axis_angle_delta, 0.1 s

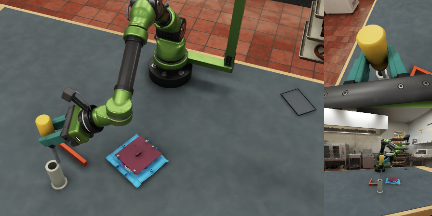R 564 -138 240, 28 -84 -46, -95 -31 0, 37. Camera 990 333 993, -61 -23 -76, -35 94 0

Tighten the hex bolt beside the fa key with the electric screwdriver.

position: -3.2 2.9 0.2; rotation: 0.11 0.07 0.99 6.7; gripper: 2.7
